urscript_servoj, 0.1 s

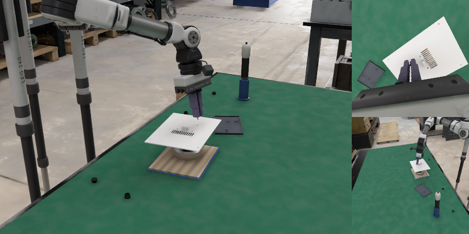R joints 59 106 -105 123 -97 66 81, 692 -17 147, 20 -5 -98, -26 -97 0, 6. Torso joints 680. Base. Camera 1208 -1126 670, -43 81 -40, 88 47 -1
servoj([1.0273, 1.8522, -1.8331, 2.1387, -1.6910, 1.1582, 1.4064])
rq_move(241)
set_torso([0.680])
set_base([0.000, 0.000, 0.0000])

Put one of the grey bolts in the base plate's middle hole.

servoj([1.0320, 1.8500, -1.8358, 2.1336, -1.6858, 1.1578, 1.3942])
rq_move(255)
set_base([0.000, 0.000, -0.0001])
